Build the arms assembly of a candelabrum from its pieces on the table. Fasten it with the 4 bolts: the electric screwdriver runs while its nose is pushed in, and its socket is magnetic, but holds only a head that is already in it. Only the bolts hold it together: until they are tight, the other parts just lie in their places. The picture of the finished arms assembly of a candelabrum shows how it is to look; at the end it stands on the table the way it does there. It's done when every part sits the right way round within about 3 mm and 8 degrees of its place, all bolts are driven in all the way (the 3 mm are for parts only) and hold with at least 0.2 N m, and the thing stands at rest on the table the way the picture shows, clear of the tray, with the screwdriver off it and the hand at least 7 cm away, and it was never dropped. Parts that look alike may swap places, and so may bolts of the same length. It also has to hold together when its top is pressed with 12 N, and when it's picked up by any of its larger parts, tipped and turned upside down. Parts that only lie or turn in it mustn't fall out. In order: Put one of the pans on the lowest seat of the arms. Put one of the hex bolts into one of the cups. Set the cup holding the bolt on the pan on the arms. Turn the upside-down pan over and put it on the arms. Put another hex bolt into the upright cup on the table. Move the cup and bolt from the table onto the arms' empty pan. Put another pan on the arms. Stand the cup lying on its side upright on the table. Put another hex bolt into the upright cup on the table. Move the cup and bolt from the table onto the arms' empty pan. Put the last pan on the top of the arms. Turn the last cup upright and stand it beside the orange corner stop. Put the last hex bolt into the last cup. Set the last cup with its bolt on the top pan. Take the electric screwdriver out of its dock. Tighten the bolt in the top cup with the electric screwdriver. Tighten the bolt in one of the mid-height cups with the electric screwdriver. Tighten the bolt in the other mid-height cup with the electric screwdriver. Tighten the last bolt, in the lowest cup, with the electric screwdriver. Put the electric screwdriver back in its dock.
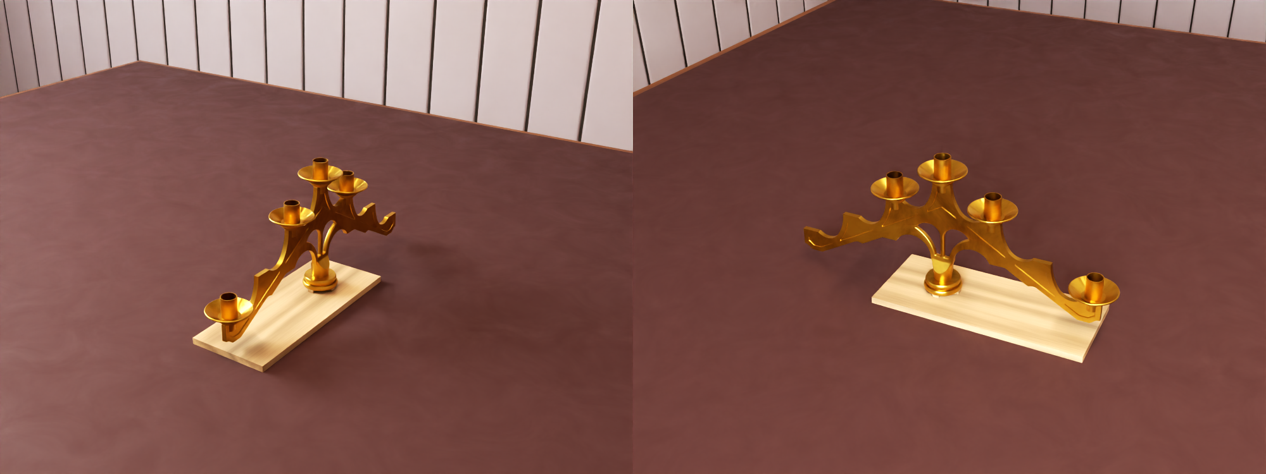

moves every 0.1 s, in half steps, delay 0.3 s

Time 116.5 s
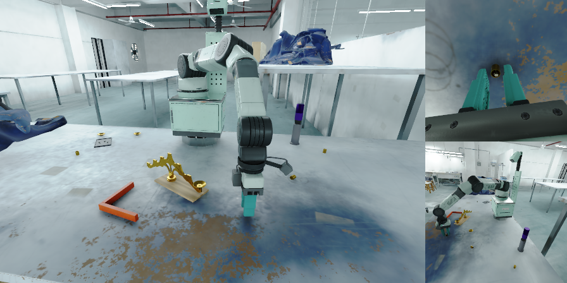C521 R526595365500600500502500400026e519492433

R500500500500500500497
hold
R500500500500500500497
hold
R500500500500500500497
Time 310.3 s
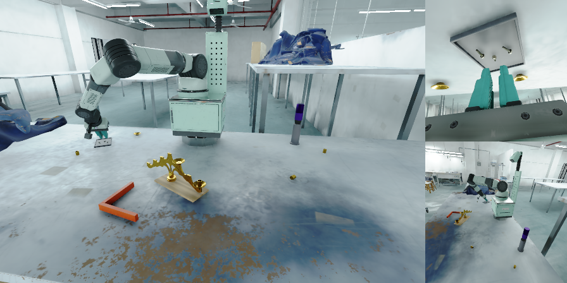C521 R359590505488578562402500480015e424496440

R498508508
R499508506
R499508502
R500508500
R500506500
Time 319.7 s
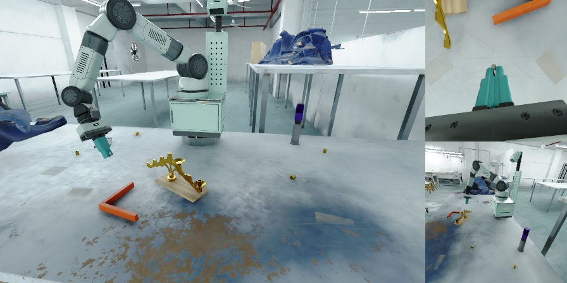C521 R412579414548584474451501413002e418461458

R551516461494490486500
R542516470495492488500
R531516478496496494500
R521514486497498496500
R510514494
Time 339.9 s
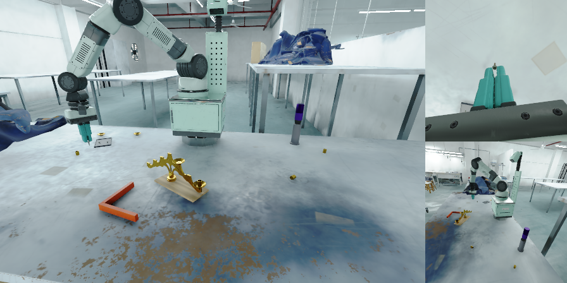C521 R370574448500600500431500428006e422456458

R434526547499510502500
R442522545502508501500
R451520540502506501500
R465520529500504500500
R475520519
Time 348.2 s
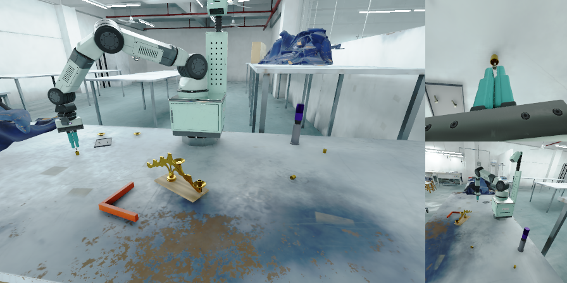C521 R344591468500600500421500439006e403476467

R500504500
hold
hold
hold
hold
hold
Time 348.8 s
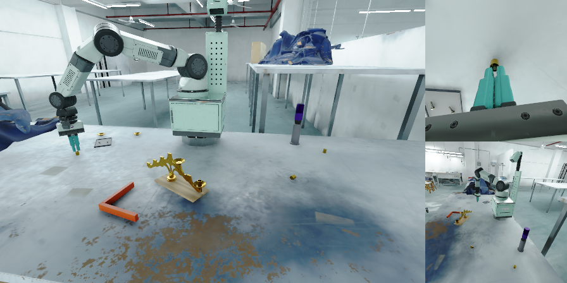C521 R344593467500600500421500439006e403478467

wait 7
R500500500500498500500
R500500500500496500500
R500500500500494500500
hold
hold
hold
hold
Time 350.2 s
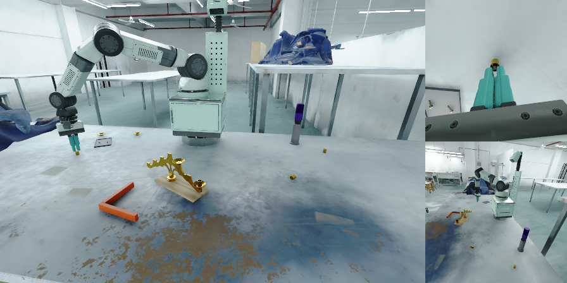C521 R344593467500600500423500436006e403478467

Re496498507
hold
hold
R500500500
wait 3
R500500500500506500500
R502500501500516500500
R502500501500518500500
hold
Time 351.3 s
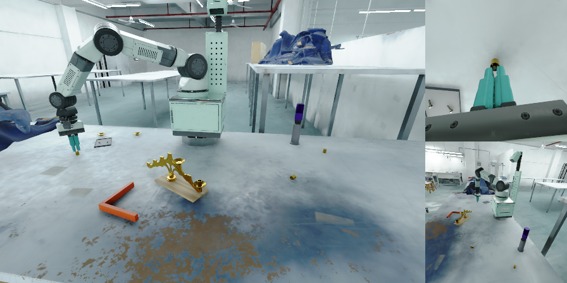C521 R344594468500600500423500437006e402477468

hold
hold
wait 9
R501500498500490500500
R499500497500480500500
R499500497500484500500
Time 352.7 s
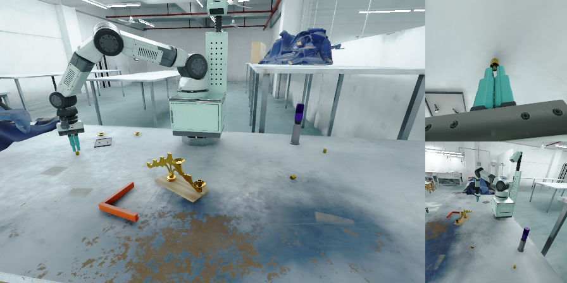C521 R344593468500600500417500444006e403477468

hold
hold
hold
hold
hold
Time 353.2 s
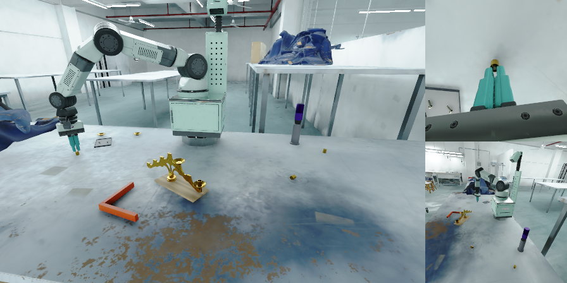C521 R344594467500600500423500436006e402477468

hold
hold
hold
hold
hold
hold
R500500500500500500506
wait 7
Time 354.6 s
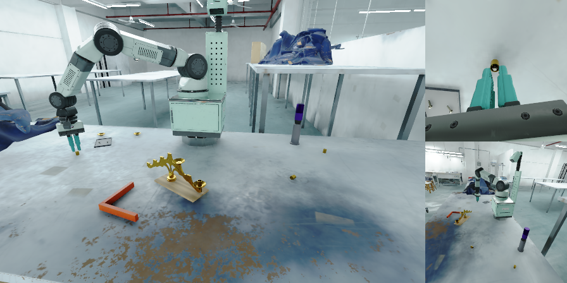C521 R344594467500600500423500436012e402477468

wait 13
R500500500500500500514
R500494500
R504488497
R504494496
R503510495
R502516496
R501514498
R500510500
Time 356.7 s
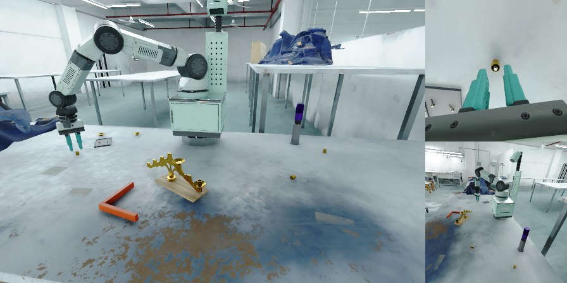C521 R345593466500600500423500436026e403477468

R499508502
hold
R500502500501500498497
hold
hold
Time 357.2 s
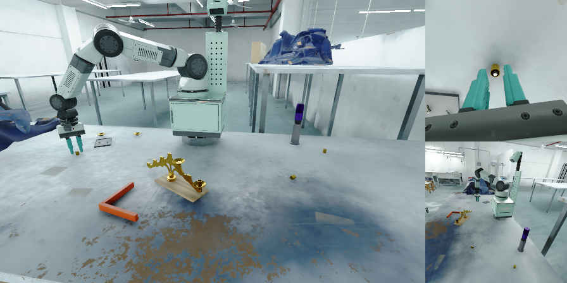C521 R345596466500600500423500436026e402479468

R500500500499500502497
hold
R500498500500500500497
hold
R500500500500500500497
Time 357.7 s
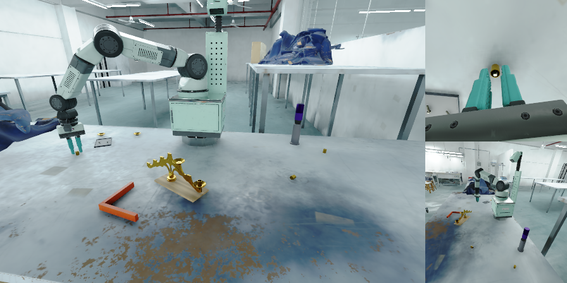C521 R345596466500600500423500436020e402479468

hold
R500500500500500500497
hold
hold
hold
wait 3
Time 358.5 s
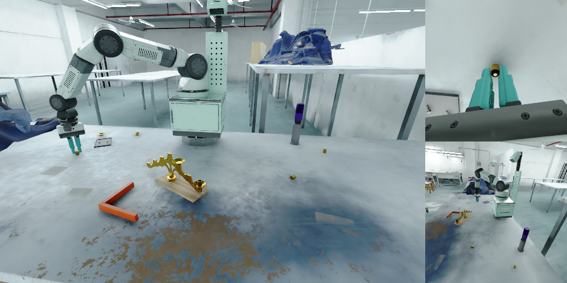C521 R345596466500600500423500436014e402479468

hold
Re496496509
hold
hold
hold
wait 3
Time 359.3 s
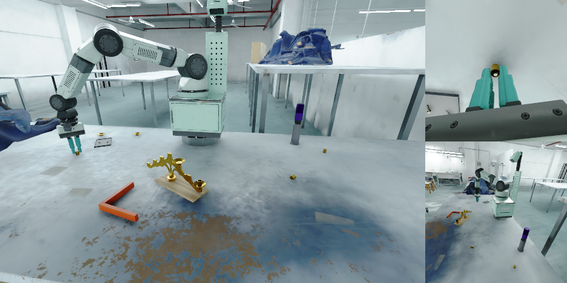C521 R345596466500600500423500436014e402478469

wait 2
R500494500
R500486500
R498482499
R499480497
R501482498
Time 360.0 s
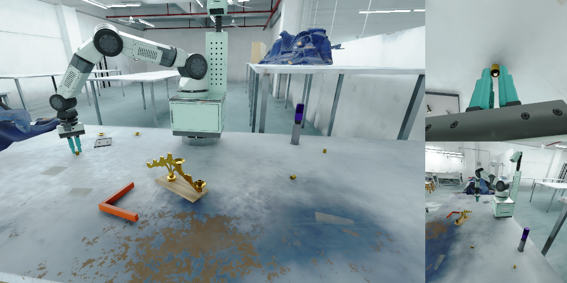C521 R345595466500600500423500436014e402477469

R502486501
R499488502
R498488499
R500492500
hold
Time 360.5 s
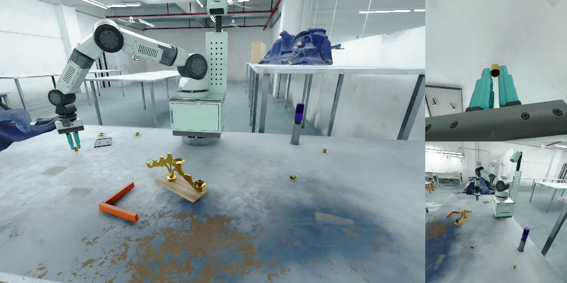C521 R345590466500600500423500436014e403474469

R500500500
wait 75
R501498498
R509494491
R518490482
R527486473500498500500
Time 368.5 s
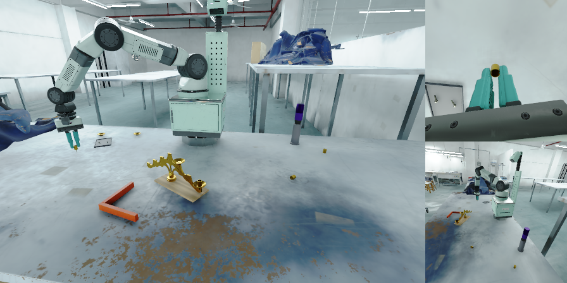C521 R345589466500600500423500436014e404473469

R533480465
R541476458
R549472451501498498500
R561468446501496498500
R568464440500496500500
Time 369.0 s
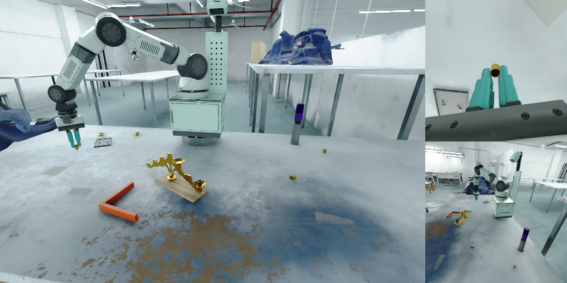C521 R352585459500600500424500435014e410467464

R573464436
R573464436500496500500
R570466437
R571468435501496498500
R576468438501494498500
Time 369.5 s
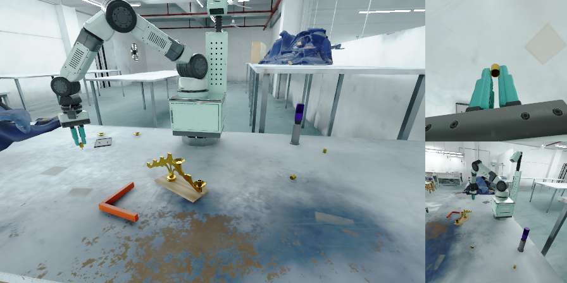C521 R370576443500600500426500433014e425456455

R579466441500494500500
R582468447500496500500
R588472450500496500500
R588476455500494500500
R589478457
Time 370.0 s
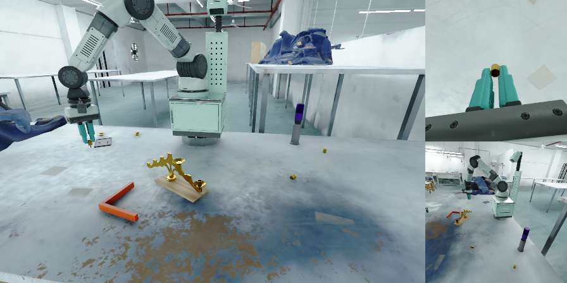C521 R390566426500600500429500430014e443448449

R590480463501496498500
R596482465499494497500
R598488469
R596492470500496500500
R597494472500494500500
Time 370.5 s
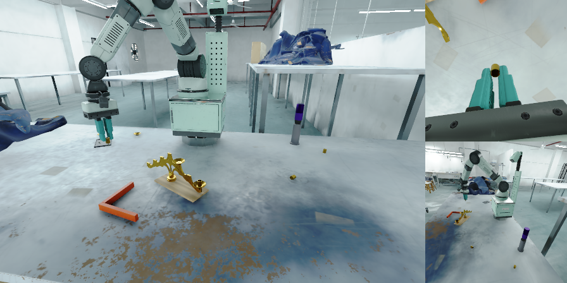C521 R415560415500600500432500426014e461441448

R602496475
R602500480500496500500
R600504483
R593508484501498498500
R583510486501498498500
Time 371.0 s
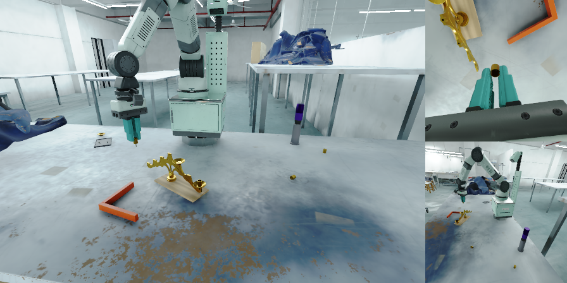C521 R443558407500600500435500424014e479438449

R572510487500496500500
R557508488
R544510493
R531514496
R516516499
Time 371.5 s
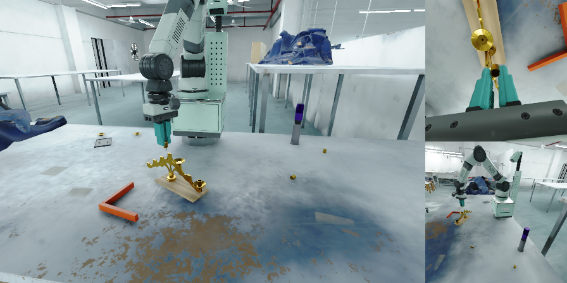C521 R466560403500600500438500422014e491439449

R504514500
R499510502
R499506502
hold
hold
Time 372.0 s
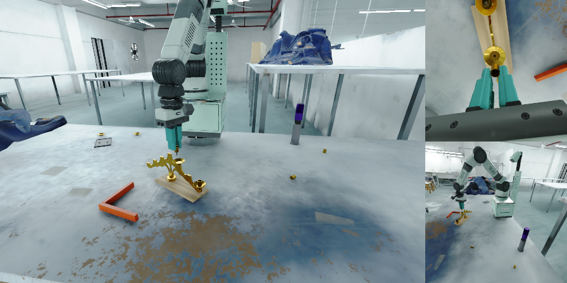C521 R471564402500600500438500422014e493441448

hold
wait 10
R502504496
R505510494500498500500
R507514495
R506516496500498500500
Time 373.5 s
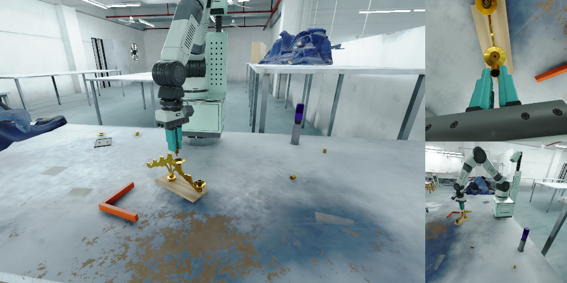C521 R471565402500600500438500422014e493442447

R504514497500498500500
R501510498
R501506498
R500504500
R500502500
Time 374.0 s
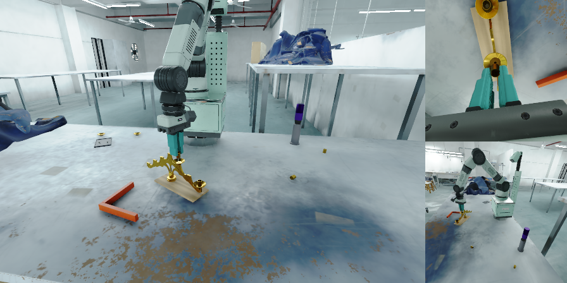C521 R473569401500600501439501421014e493444445

hold
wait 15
R500500500500498500500
R500500500500492500500
R500502500500490500500
R500506500500494500500
